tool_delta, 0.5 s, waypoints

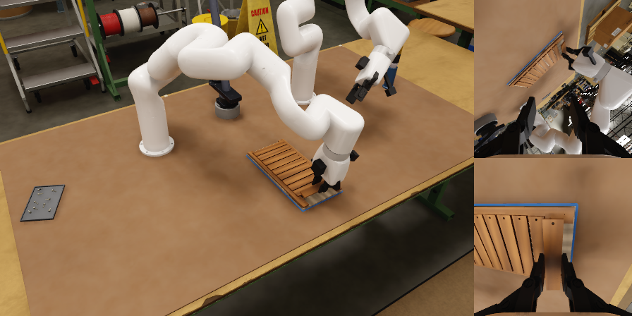R 251 839 901, -12 97 19, 50 23 -84, 24. L 391 687 1160, -57 56 -60, 17 -64 -75, 52. Camera 900, 0 64 77, 100 1 0

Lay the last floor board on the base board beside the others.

R500502507500500500494 L508457381528535451500
